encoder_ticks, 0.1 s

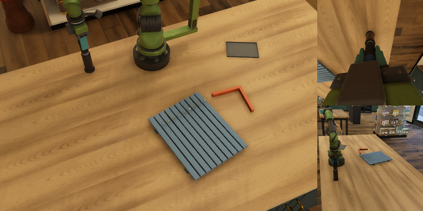R joints 18 -10 -75 126 -30 68 -22, -43 -287 161, 1 0 -100, -99 -12 -1, 32. Camera 1026 -385 1171, -53 22 -82, 38 92 -1
2254,1934,1191,3476,1709,2817,1793,32

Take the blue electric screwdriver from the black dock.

2256,1934,1194,3475,1707,2819,1795,0
